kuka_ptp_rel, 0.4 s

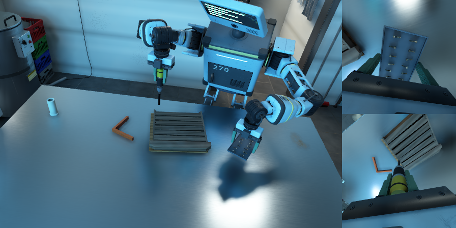R joints 142 39 -90 81 105 -106 43, 560 -260 332, 0 0 -100, 0 100 0, 32. L joints 109 33 -78 87 80 -95 38, 572 181 107, 0 0 -100, 25 97 0, 96. Torso joints 371. Base. Camera 1493 109 937, -74 -24 -63, -36 93 7

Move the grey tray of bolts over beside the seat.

R: GRIP(14.6)
L: PTP_REL {A1 -3.73, A2 0.48, A3 -0.97, A4 -0.33, A5 -2.86, A6 3.38, A7 -0.80}
L: GRIP(75.0)
